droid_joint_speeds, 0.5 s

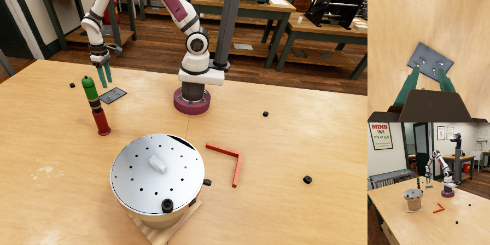R joints 87 34 109 -11 44 -6, 21 -385 77, 0 0 -100, -100 4 0, 38. Camera 715 33 552, -72 -6 -69, -13 99 5

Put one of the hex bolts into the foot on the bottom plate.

[0.01, 0.02, 0.02, 0.01, -0.04, 0.71, 0.59]
